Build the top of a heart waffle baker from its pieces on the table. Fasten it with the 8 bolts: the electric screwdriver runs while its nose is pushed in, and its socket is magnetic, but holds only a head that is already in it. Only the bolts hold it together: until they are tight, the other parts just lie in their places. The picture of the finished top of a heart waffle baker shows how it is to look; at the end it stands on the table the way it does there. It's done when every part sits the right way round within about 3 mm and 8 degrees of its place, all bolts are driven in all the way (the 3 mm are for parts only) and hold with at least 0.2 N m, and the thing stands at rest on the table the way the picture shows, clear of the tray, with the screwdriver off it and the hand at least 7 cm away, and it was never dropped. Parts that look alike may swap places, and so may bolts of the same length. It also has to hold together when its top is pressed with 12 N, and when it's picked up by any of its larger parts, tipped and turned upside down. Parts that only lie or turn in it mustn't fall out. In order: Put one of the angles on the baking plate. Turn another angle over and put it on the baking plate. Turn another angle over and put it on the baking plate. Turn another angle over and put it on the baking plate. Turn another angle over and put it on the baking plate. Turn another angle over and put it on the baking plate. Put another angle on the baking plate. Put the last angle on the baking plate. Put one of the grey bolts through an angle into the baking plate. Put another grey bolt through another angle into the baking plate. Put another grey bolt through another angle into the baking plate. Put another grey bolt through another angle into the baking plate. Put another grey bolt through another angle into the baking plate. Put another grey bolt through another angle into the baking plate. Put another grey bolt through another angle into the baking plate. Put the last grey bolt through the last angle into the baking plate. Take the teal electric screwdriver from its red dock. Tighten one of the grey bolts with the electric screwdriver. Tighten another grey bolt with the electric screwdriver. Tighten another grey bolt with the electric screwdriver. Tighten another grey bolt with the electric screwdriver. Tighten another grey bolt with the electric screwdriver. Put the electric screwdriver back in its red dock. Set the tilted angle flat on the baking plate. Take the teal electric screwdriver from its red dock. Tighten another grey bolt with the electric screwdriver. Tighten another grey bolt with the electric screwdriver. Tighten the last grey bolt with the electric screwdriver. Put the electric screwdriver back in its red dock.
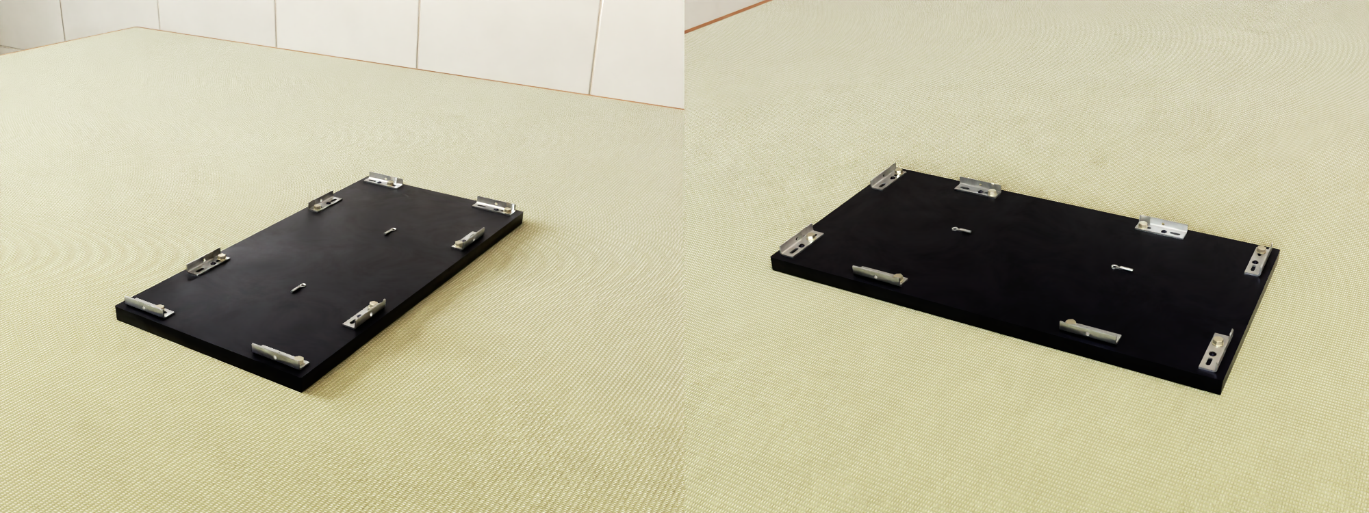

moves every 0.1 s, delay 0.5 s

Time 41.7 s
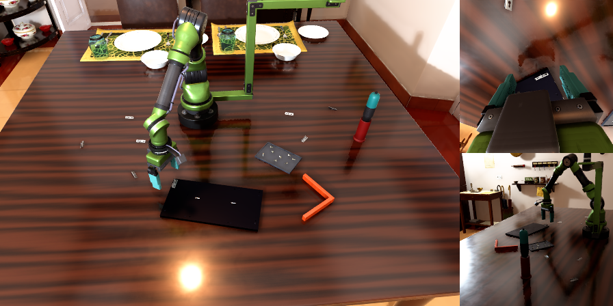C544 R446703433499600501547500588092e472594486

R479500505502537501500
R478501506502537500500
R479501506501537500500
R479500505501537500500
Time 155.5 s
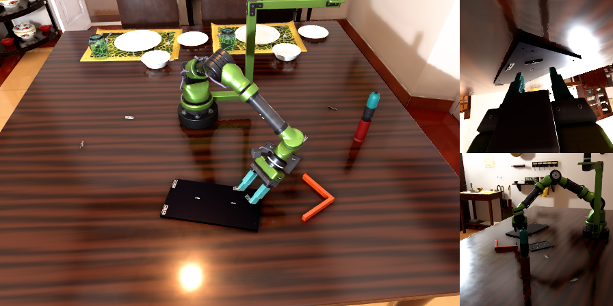C544 R512704414445577467551500414054e488617467

R500503500504500493500
hold
hold
hold
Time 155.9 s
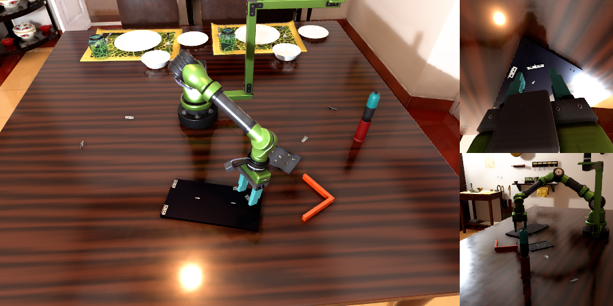C544 R513705414487599492551500414054e464617463

hold
hold
hold
hold
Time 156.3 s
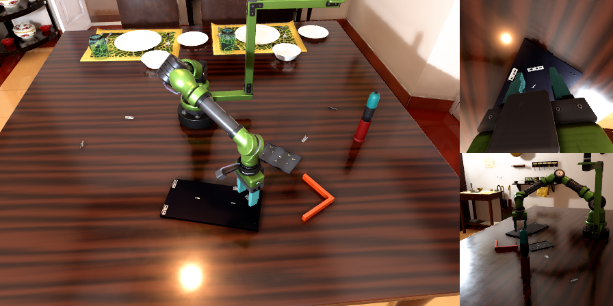C544 R513706414500600499551499414054e458619462

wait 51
R500501500500500500492
R501502501
R503504502
R503504503
R502504503
R502505502
R501506500
R500505499
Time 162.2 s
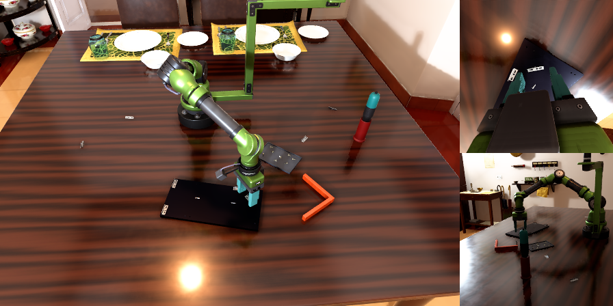C544 R513706414500600499551499414054e458620462

hold
R500502500
R500502500
R500502500
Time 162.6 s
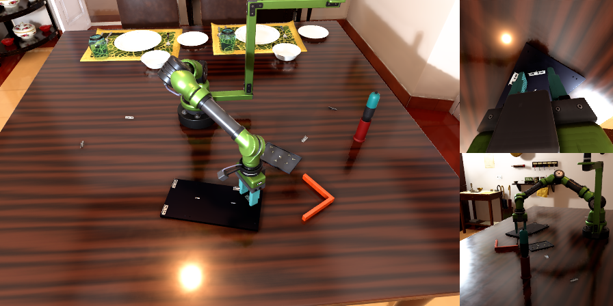C544 R514708415500600499551499414046e459620462

R500502500
R500502500
R500503500
R500500500
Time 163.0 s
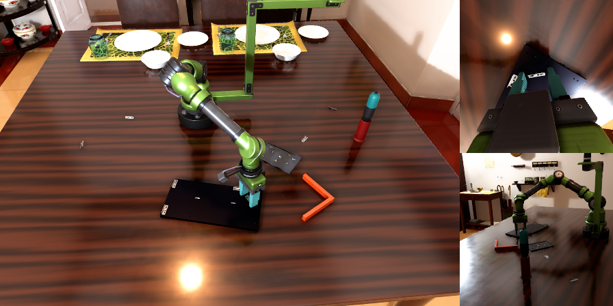C544 R514710415500600499551499414046e459621461

hold
hold
hold
hold
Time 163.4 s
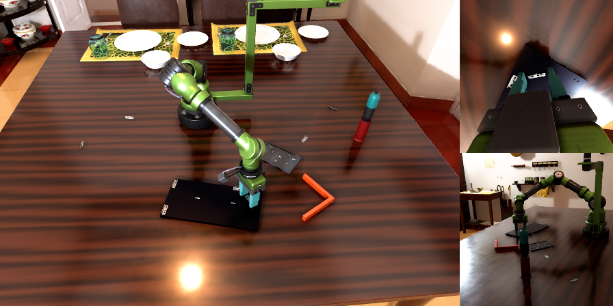C544 R514710415500600499551499414046e459621461

hold
hold
hold
hold
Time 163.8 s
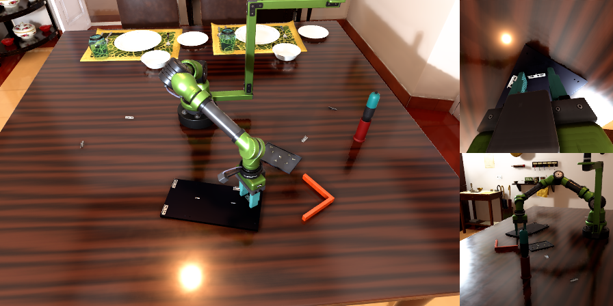C544 R514710415500600499551499414046e459621461

hold
hold
hold
hold
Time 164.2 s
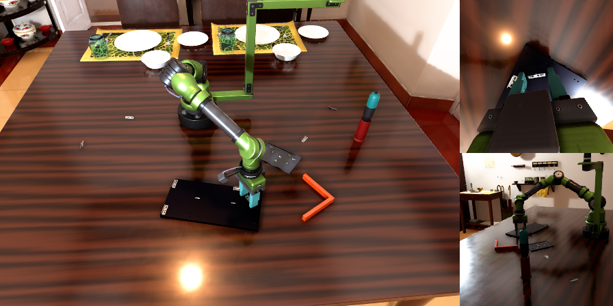C544 R514710415500600499551499414046e459621461

hold
hold
hold
hold
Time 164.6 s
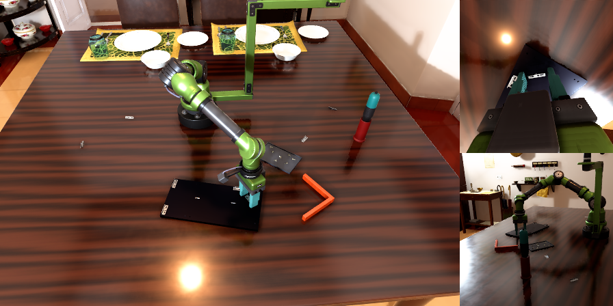C544 R514710415500600499551499414046e459621461

R500500500500500500476
hold
hold
hold
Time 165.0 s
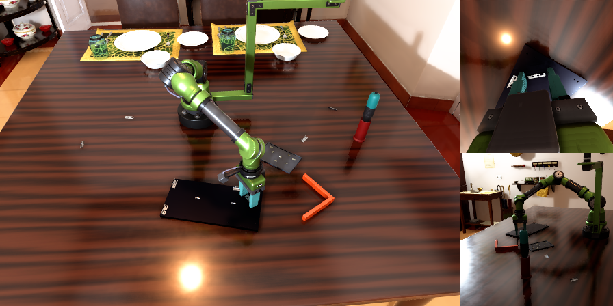C544 R514710415500600499551499414046e459621461

hold
hold
hold
hold
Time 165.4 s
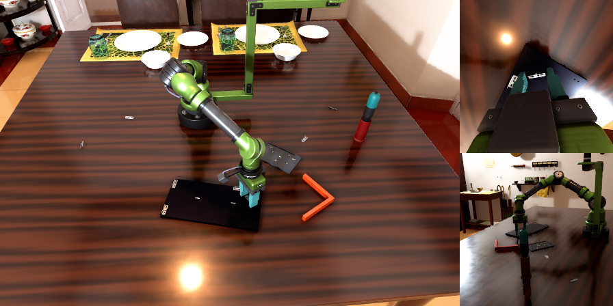C544 R514710415500600499551499414036e459621461

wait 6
R500496500
R500492499
R500486495500504500500
R501482490500509500500
R504485480501518500500
R505492470501528500500
R506499463500533500500
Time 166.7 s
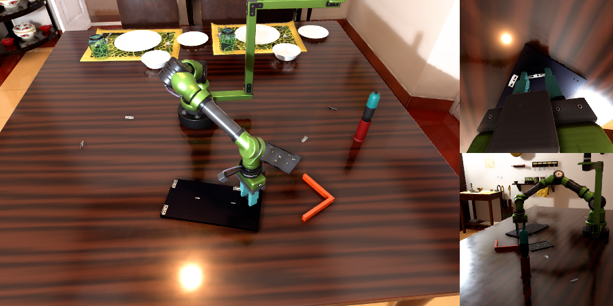C544 R514709415500600499551499414035e459621461

R507504462499533500500
R505509470499527500500
R503513480499518500500
R502512490499509500500
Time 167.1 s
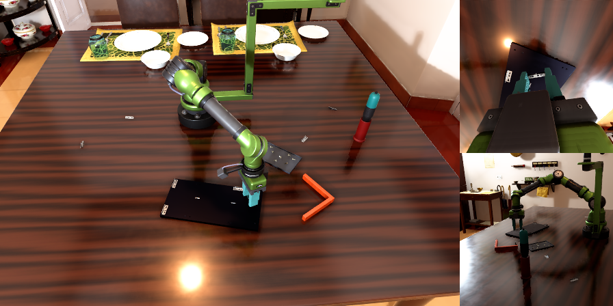C544 R515703408500600500532500405035e462620461

R501508497
R500504499
R500502500500500500500
hold
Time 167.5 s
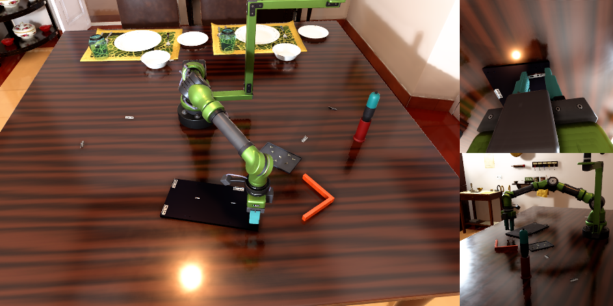C544 R517705394500600500488500401035e473630457

hold
hold
hold
hold
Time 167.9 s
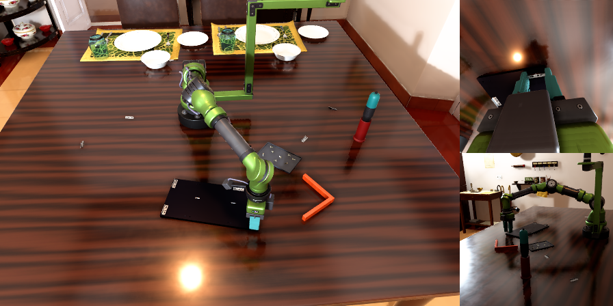C544 R518708392500600499483499401035e475634456

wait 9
R500501500
R501503501
R501504502
R501503501
R500502500
R500502500
R500502500
R500502500
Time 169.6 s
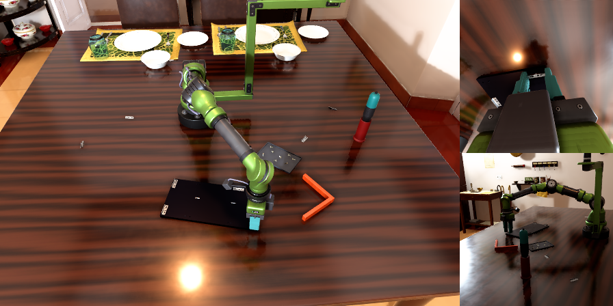C544 R518709393500600499483499402035e475634456

R500502500
R500503500
hold
hold
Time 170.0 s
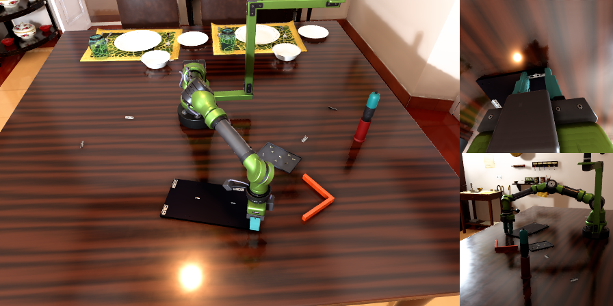C544 R518710393500600499483499401035e475635456

R500502500
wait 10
R500502500500500500514
R500502500500500500510
hold
hold
hold
hold
R500502500
hold
hold
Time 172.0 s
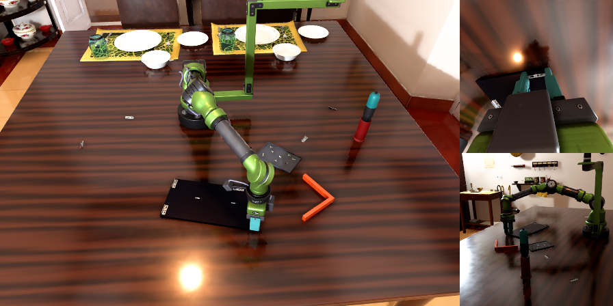C544 R518710393500600499483499402039e475635456

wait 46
R500501500
R500498500
R499492501500501500521
R495484501
R487482503500503500500
R477486507500506500500
R466492510500508499500
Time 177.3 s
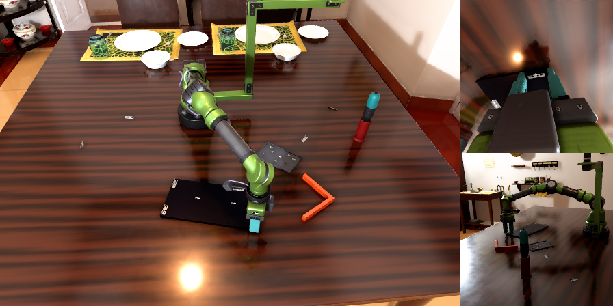C544 R518710393500600500483500402045e475635455

R457497513500509499500
R452499517500510499500
R453500519500511499500e461480517
R454499520500512499500
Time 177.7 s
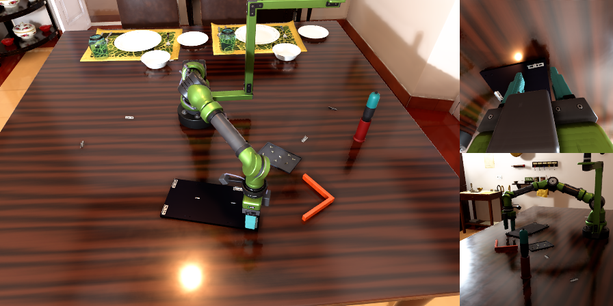C544 R515705394500600499480499402056e472630457

R455498522500511500500
R455499524500511500500
R455500527500511499500
R456500528500511499500e474484528
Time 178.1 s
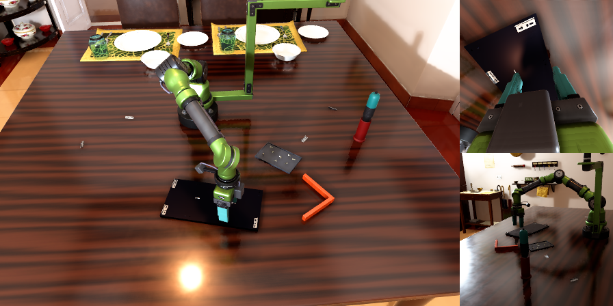C544 R497703400501600499467499406066e457620462

R458500529500511500500
R459500529500511500500
R459501531500511499500
R461501532500511499500e494483530
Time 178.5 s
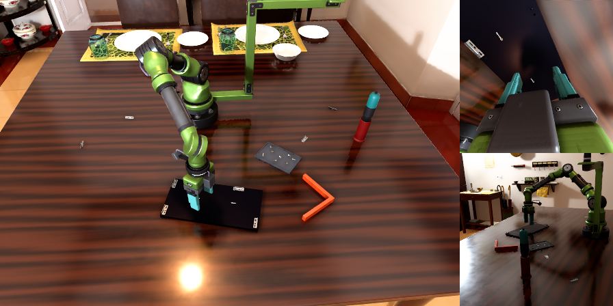C544 R474702411502600497449499414066e442611472

R462500532500511500500e506480528
R462499533500511500500e513480526
R464499535500511499500e515482524
R465500537500511499500e515484522
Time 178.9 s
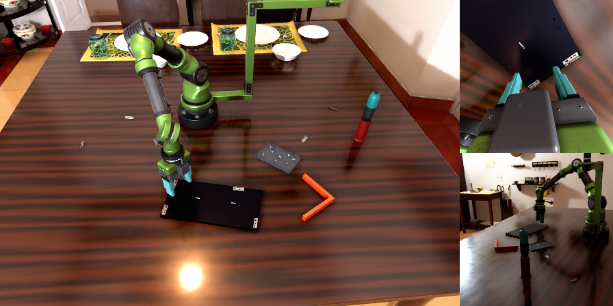C544 R455702424503600496435499424066e433603486

R466501538500511500500e514487520
R468501539500511500500e514489518
R470500540500511500500e514490516
R472500541499511500500e513492514
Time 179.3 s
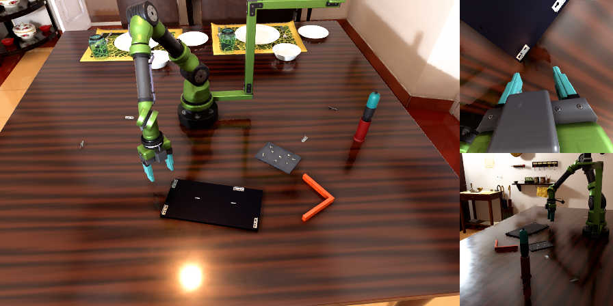C544 R438702439503600495423499437066e433595499

R473500542499511500500e511493513
R474501544500511500500
R476501546500511500500
R477500547500511500500
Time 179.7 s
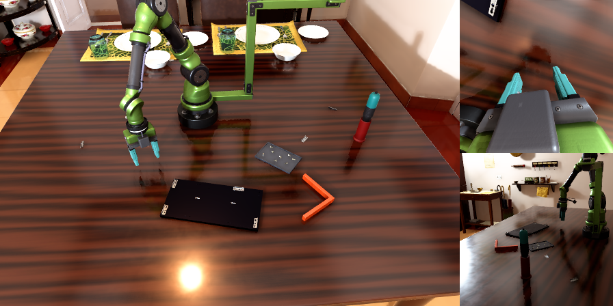C544 R424703457503600494413500451066e440588508

R477500546500511500500e505498504
R478500546499511500500e502499502
R479501547499510500500
R480501548500510500500e494501501
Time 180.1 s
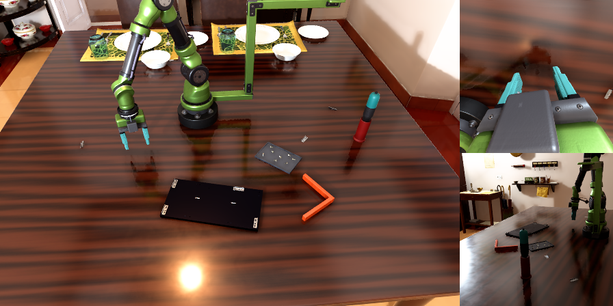C544 R413703473502600492406499465066e444585515

R483501548500511500500e494502497
R486500546500511500500e492503497
R487500545500510500500e489504497
R489503538500508500500e485506494
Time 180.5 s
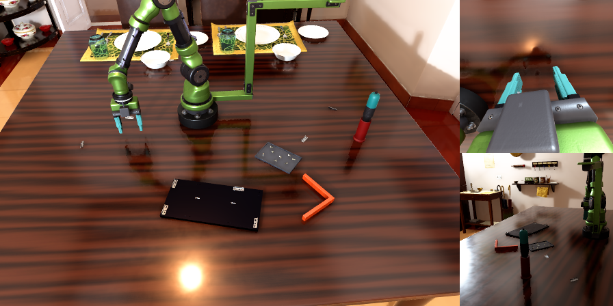C544 R402703497501599489401499483066e446584518

R492507528500506500500
R496509517500504500500e485507493
R499508508
R499506502
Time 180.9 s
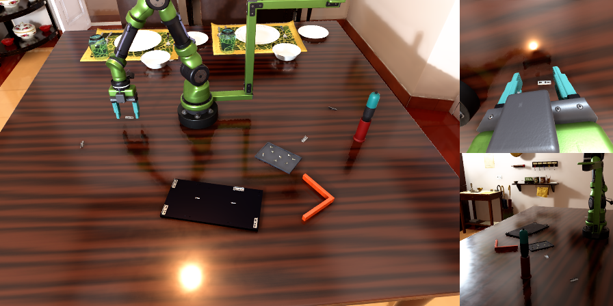C544 R395703518500599488400500500066e443585518

hold
hold
hold
hold
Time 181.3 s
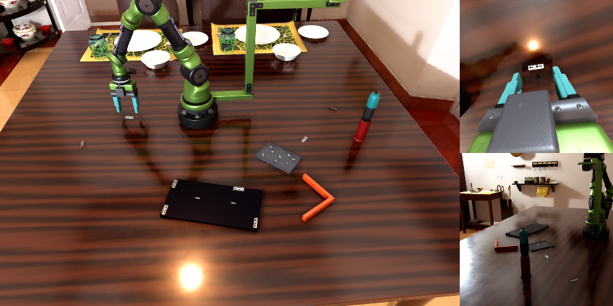C544 R392706529499599488400500508066e437588516

hold
hold
hold
hold
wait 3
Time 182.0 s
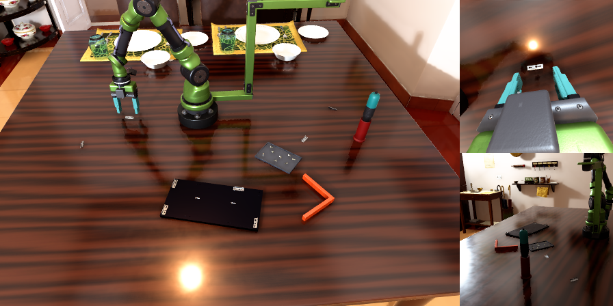C544 R392707529499599488400500508066e435589515

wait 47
R500500500500500500480
R501501501500501500500e499501495
R502503501
R502504500
R500504500e496503494
R500504500500501500500
R500504500e496504493
R500504500
R499504500e495504493
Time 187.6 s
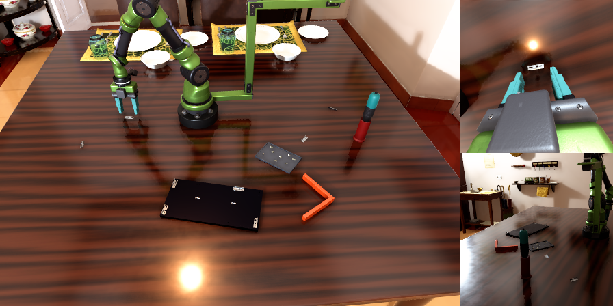C544 R392708529499599488400500509049e435589514

R499504500
R499504500e496504494
R500504500
R500503500e498503494
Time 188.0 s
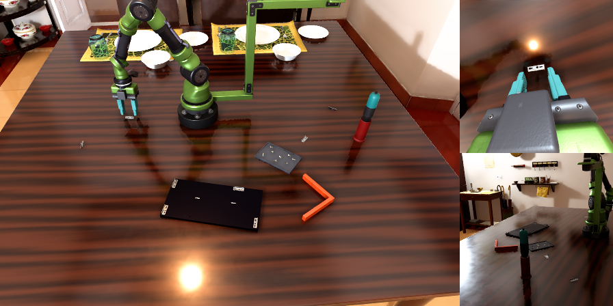C544 R392709529499599488400500510046e433590511

R500502500
R500502500
R500502500
hold
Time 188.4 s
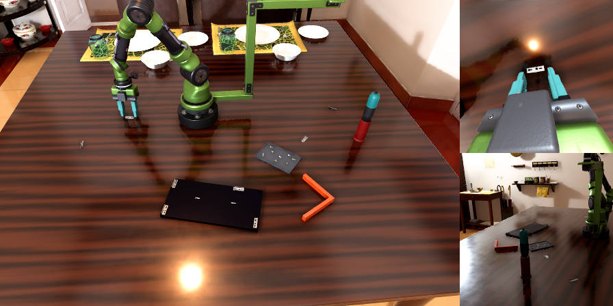C544 R392712529499599488400500510046e431592509

R500500500
hold
hold
hold
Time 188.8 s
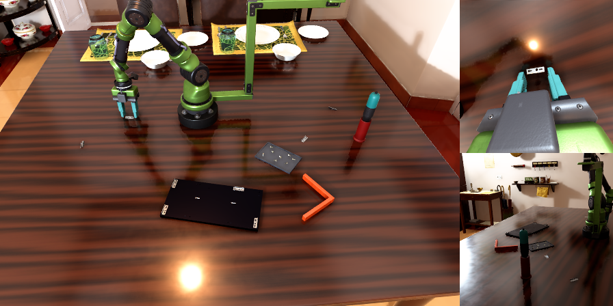C544 R392713529499599488400500510046e429593507

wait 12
R500500500500500500476
hold
hold
hold
hold
hold
hold
hold
hold
hold
hold
hold
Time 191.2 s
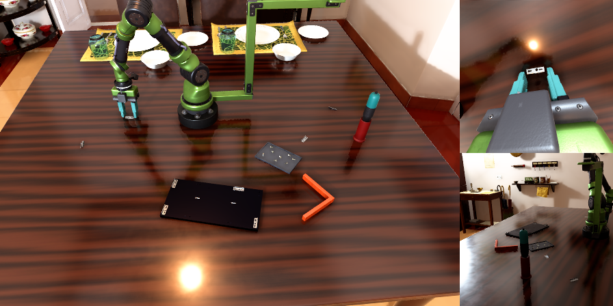C544 R392713529499599488400500510043e429593507

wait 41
R500498500
R501494500
R502487496501498500500
R503481491503496500500
R506480482506490500500
R509484473509484500500
R513491464511479500500
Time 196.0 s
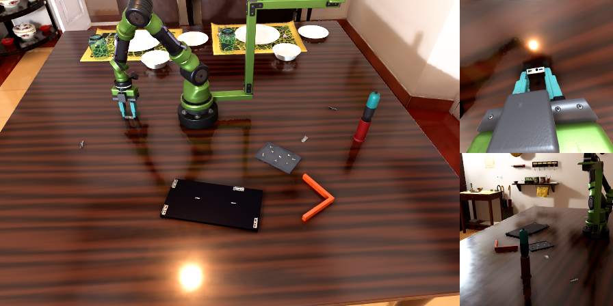C544 R392712529499599488400500510035e430593507

R516496459513476501500e533499481
R518498457514474504500
R519498456513474505500
R522499456512474506500e540506480
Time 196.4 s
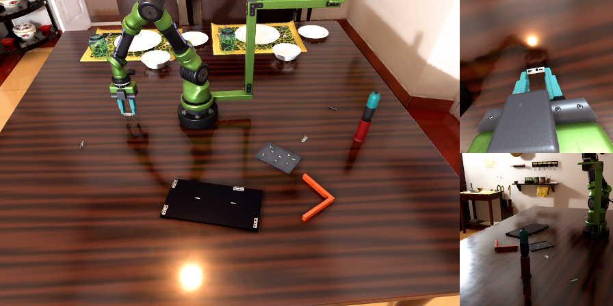C544 R394704523499600495400499498035e440589507

R524501457512474507500
R525501458511474508500
R526499458510474509500
R527499459509474510500
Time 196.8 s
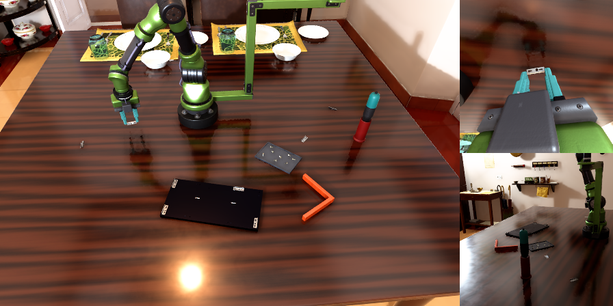C544 R401702505493599514408499462035e455588499

R527499459508474511500e551518498
R529499459506474512500
R531499459505474513500
R532499460504473513500
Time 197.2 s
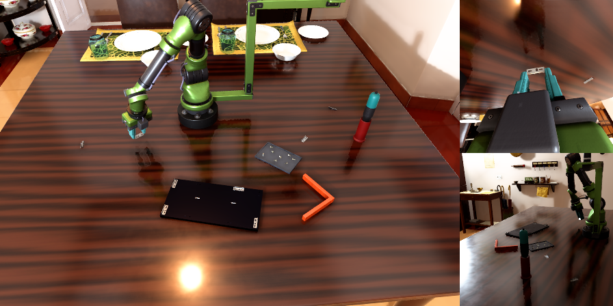C544 R410702488476594525427500432035e474592491

R534499462503474513500
R535498463501474514500e540522521
R536497466500474514500e527513522
R536497470499476513500e507498515
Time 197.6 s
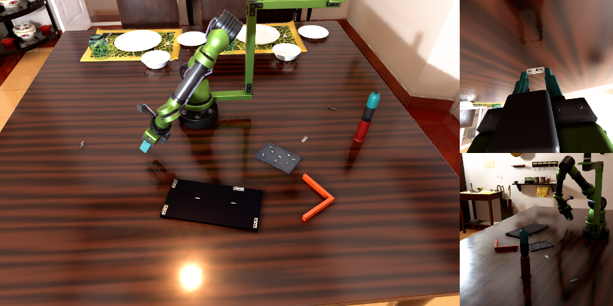C544 R424701468447583520464500407035e497599490

R534498472498478512500e496492508
R536497472496478511500e496494504
R541496471495476512500e499497503
R545496471494474513500e502501502
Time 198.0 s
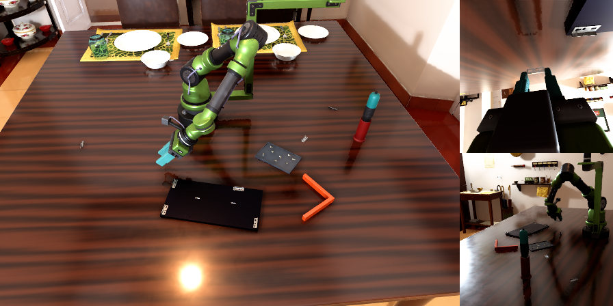C544 R440700451427568497504500400035e516609498

R547496472492474512500e505505501
R546496475491475511500e507508501
R544497477491477509500e509510500
R537500482493481507500e508511497
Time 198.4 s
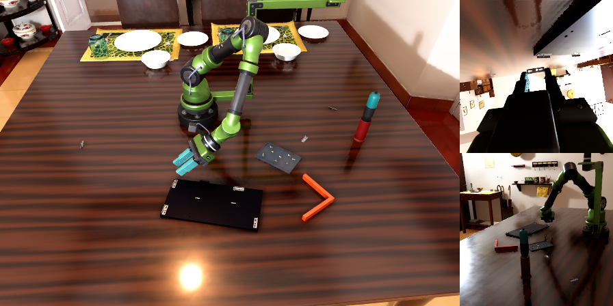C544 R456699438422553468539500408035e518608502

R525504489495487504500e505509494
R513509495497493502500e503509491
R505515498e501510487
R501516499e500510485
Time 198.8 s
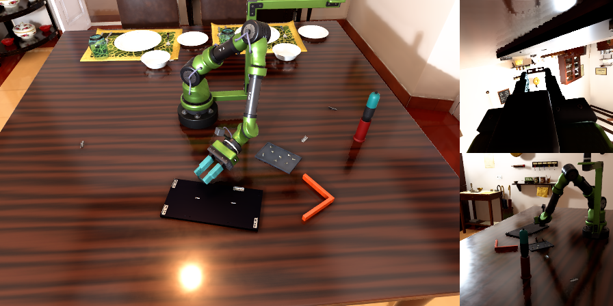C544 R474698428431536438567500426035e520610503

R500511500
R500506500e498503493
hold
hold
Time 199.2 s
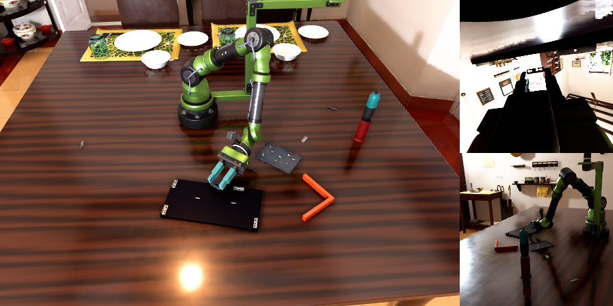C544 R487700422444526422581500442035e522614500

R500500500
hold
hold
R500501500
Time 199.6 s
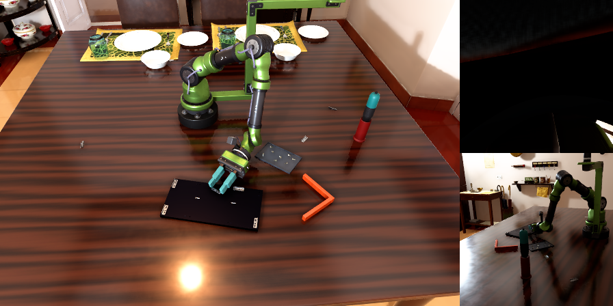C544 R487704422444526422581500442035e522617496

R500502501e498500496
R500503501
R500503500e496500493
R500503500
hold
R500502500
R500502500
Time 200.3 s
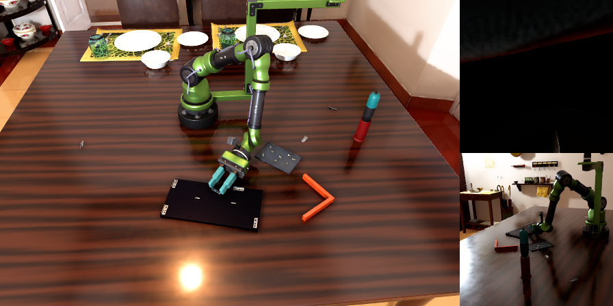C544 R487705422444526422581500442035e521617495

R500500500
hold
hold
hold
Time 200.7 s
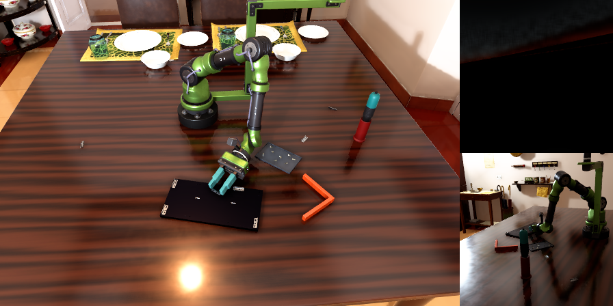C544 R487706422444526422581500442035e520618493

hold
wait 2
R500500500500500500515
hold
hold
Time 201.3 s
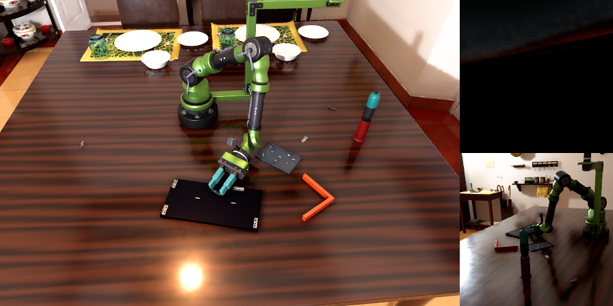C544 R487706422444526422581500442035e520618493

hold
hold
hold
hold
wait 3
